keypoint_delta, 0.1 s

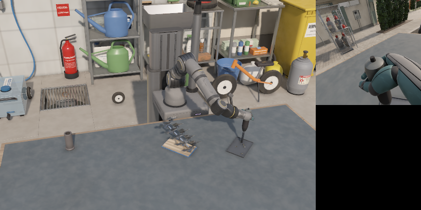R 484 921 1432, 48 51 71, 80 7 -59, 2, tips 13 28 103, 17 44 104, 3 42 104. Base. Camera 1843, 1 52 86, 100 -1 0

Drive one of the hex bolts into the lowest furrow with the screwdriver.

R494499503504502497497501502t501503499i499496498m500500500 B500500500
